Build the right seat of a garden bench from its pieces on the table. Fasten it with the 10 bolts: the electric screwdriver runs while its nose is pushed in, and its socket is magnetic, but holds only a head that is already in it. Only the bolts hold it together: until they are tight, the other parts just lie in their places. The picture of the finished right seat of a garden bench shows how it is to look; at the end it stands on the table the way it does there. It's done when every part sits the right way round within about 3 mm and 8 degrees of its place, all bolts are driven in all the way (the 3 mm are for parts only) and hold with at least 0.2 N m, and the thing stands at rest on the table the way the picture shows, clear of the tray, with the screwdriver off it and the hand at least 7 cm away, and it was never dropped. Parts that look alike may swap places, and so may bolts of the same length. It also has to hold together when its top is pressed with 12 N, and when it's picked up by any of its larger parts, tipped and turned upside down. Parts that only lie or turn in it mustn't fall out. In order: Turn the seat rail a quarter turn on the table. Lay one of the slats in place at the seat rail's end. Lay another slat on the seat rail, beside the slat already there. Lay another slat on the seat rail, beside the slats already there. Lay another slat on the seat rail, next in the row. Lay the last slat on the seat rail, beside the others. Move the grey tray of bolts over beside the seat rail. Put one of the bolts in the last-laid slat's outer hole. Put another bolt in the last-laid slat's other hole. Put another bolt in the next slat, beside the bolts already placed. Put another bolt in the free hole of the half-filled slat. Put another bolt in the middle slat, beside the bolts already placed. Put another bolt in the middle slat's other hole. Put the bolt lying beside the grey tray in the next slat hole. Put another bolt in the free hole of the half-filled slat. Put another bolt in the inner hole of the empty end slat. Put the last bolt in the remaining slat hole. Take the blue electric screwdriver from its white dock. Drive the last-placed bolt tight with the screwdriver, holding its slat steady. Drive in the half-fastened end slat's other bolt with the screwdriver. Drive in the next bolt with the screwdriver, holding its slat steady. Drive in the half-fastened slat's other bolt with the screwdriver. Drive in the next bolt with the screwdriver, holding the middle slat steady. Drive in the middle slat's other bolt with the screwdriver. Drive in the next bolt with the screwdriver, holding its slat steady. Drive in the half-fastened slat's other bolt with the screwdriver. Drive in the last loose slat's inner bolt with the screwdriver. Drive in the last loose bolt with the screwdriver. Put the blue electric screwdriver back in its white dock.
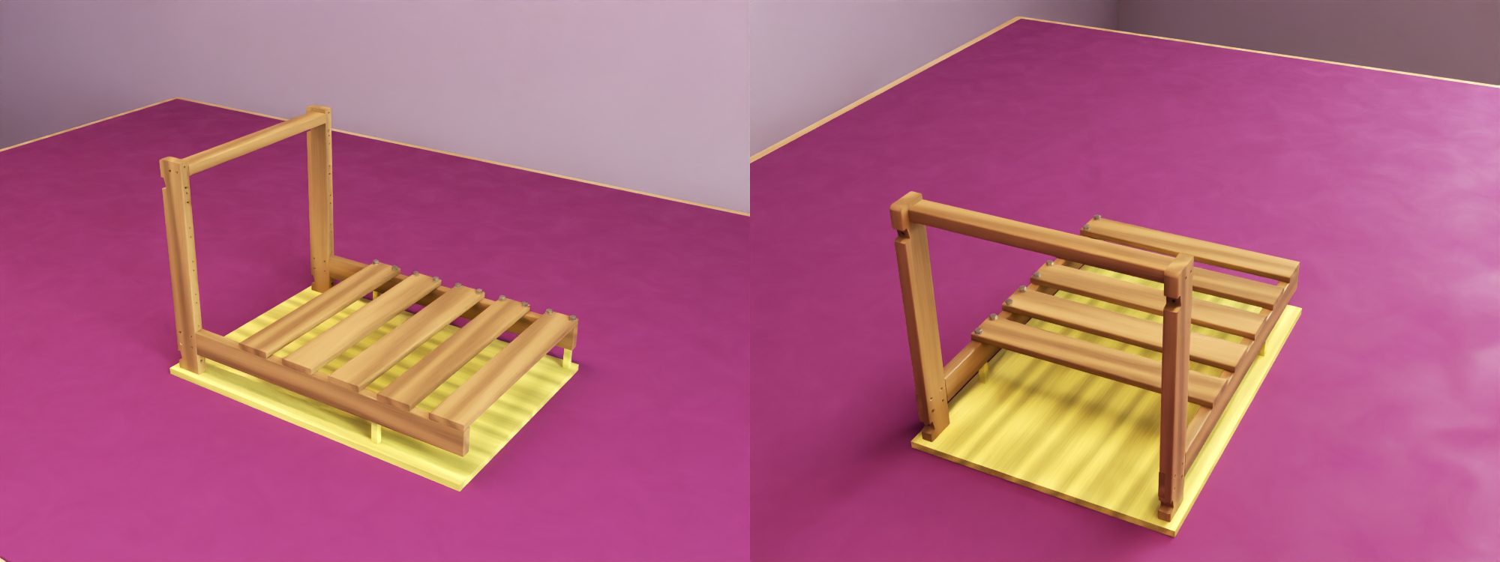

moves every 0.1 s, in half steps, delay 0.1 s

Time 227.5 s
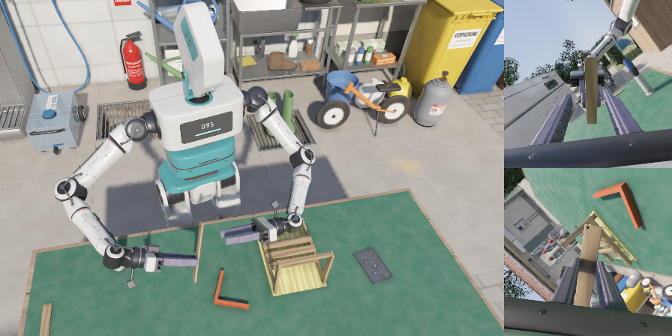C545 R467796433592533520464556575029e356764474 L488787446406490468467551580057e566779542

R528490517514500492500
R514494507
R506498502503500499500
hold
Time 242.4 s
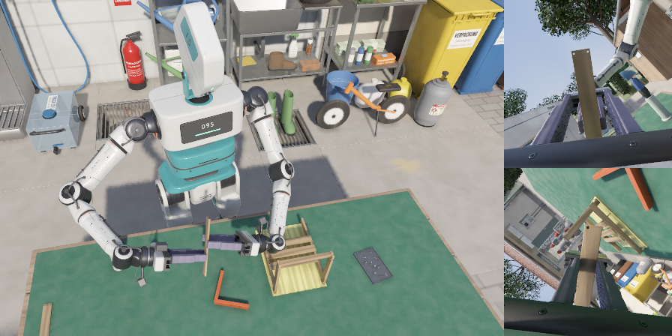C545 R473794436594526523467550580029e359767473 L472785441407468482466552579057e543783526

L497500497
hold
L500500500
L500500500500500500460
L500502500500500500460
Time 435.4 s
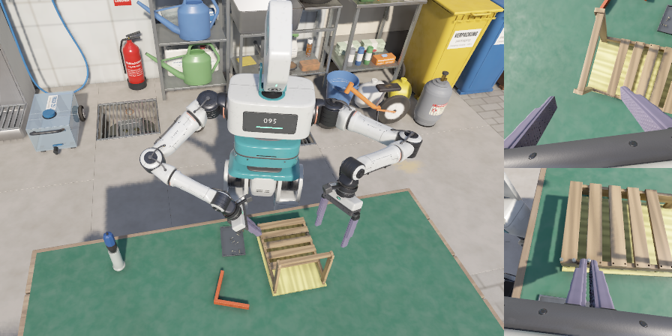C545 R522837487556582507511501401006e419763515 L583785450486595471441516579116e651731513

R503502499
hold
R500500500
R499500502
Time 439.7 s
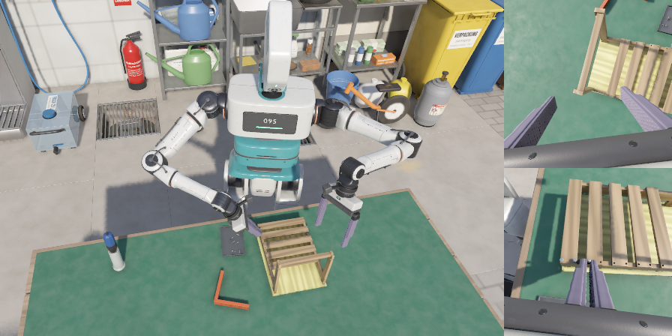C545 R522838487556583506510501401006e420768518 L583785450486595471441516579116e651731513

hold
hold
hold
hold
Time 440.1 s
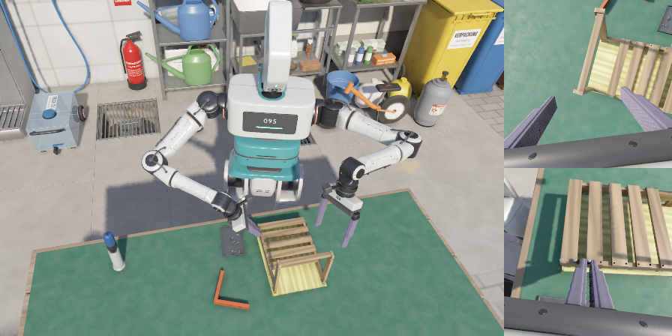C545 R522838487556583506510501401006e420768518 L583785450486595471441516579116e651731513

hold
hold
hold
hold
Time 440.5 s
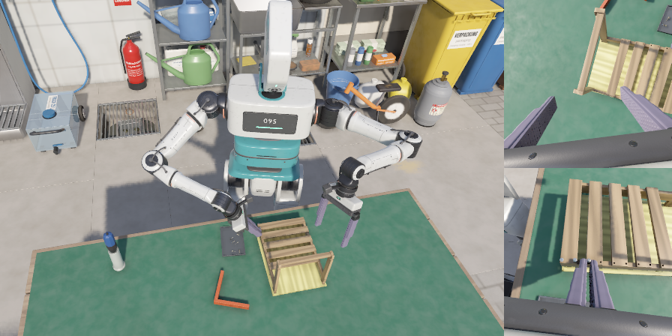C545 R522838487556583506510501401006e420768518 L583785450486595471441516579116e651731513

hold
hold
hold
hold
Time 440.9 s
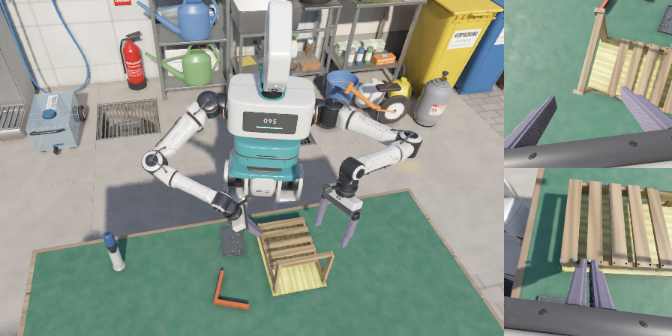C545 R522838487556583506510501401006e420768518 L583785450486595471441516579116e651731513

hold
hold
hold
hold
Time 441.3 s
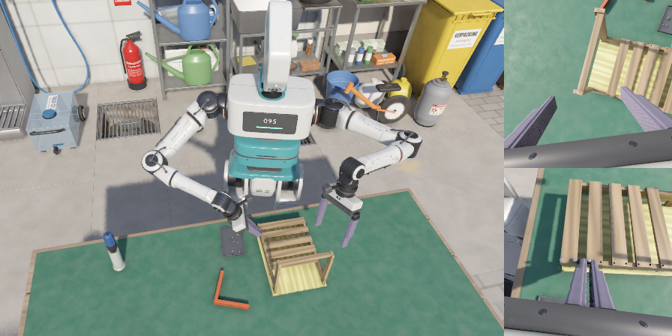C545 R522838487556583506510501401006e420768518 L583785450486595471441516579116e651731513

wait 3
R502498501500500500514
R502498501500500500505
hold
hold
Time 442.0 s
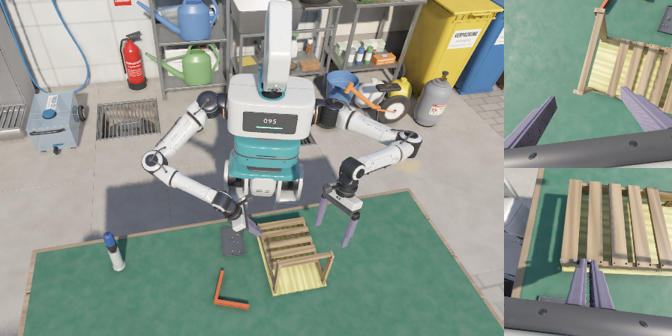C545 R522838487556583506510501401007e420768518 L583785450486595471441516579116e651731513

hold
hold
hold
hold
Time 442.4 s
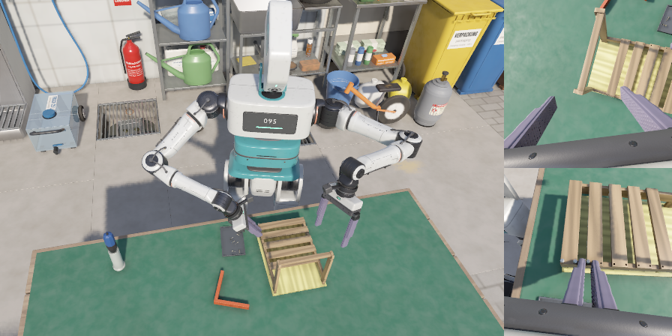C545 R522838487556583506510501401011e420768518 L583785450486595471441516579116e651731513

R498498499
R500494500
R500484500
R498470499497498503500
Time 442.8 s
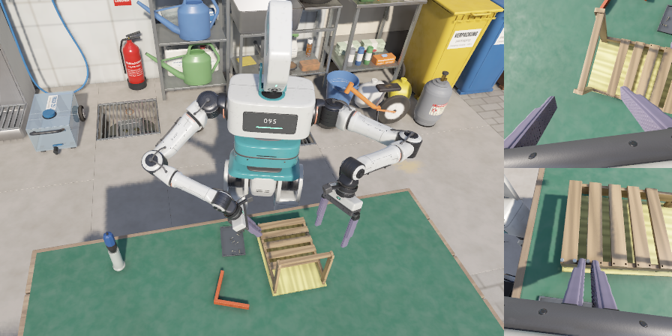C545 R522837487556583506510501401011e420768518 L583785450486595471441516579116e651731513

R492452497492496510500
R485436495487492519500
R476430491483488528500
R467430490478484537500
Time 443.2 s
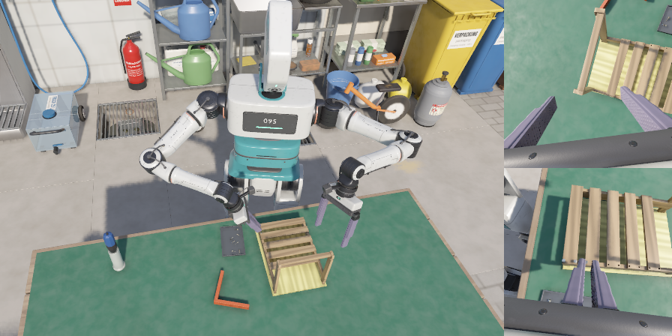C545 R520827487549587503514495401011e419762515 L583785450486595471441516579116e651731513

R460442492476482542500
R460460494477480547500
R459486496478478549500
R459516496482478551500
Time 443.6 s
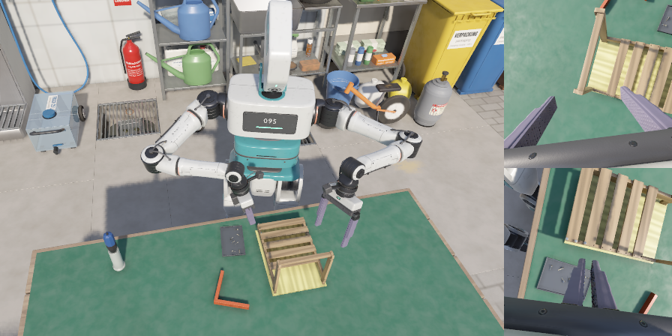C545 R512813485521597491530485406011e425751505 L583785450486595471441516579116e651731513

R458544493483478551500
R456566492485478552500
R460578494487480546500
R467582497492484540500
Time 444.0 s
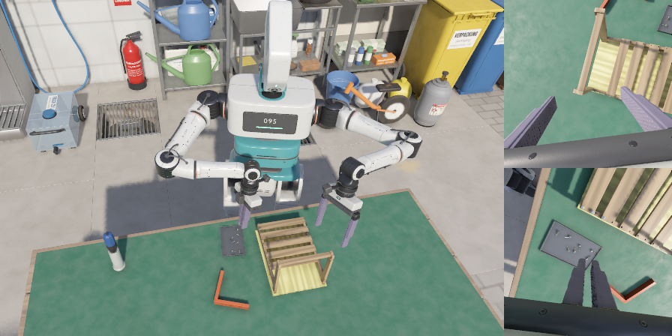C545 R503821483485596478551489415011e440749496 L583785450486595471441516579116e651731513

R475578497495490530500
R485564499496494518500
R496546501497496508500
R500528500
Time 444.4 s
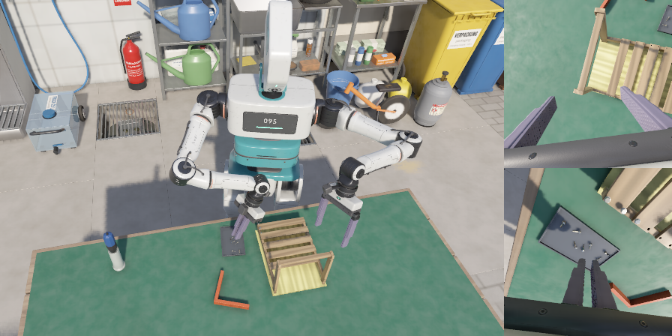C545 R498838482465589471560498420011e451756494 L583785450486595471441516579116e651731513

R502514501
hold
hold
hold
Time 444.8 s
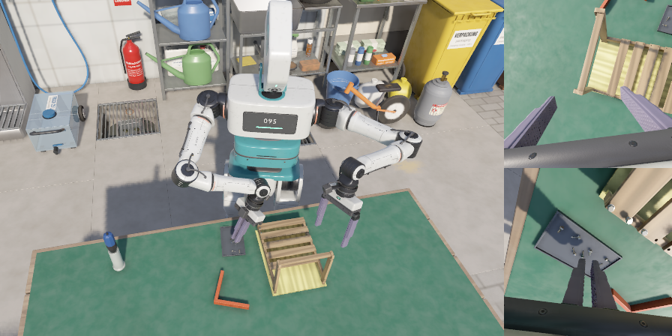C545 R498842482464589471561498420011e452758495 L583785450486595471441516579116e651731513

hold
hold
hold
hold
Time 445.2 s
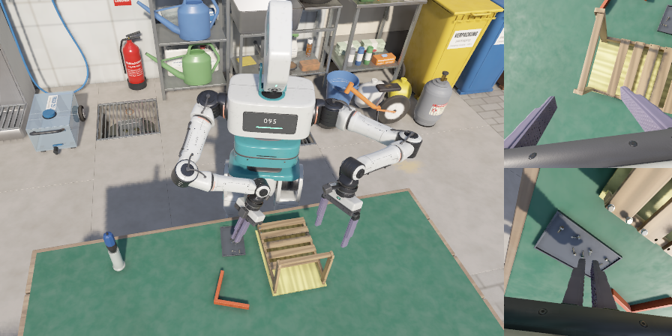C545 R498842482464589471561498420011e452758495 L583785450486595471441516579116e651731513

hold
hold
hold
hold
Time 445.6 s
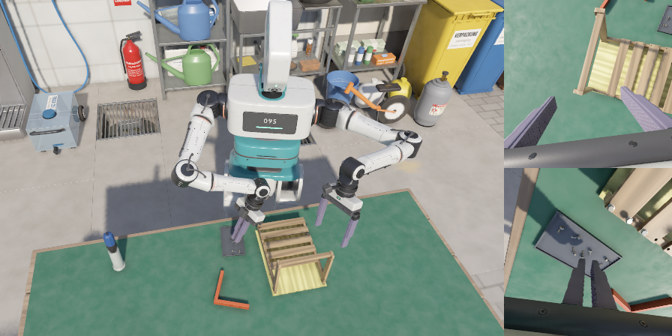C545 R498842482465589471561498420011e452758495 L583785450486595471441516579116e651731513

hold
hold
hold
hold
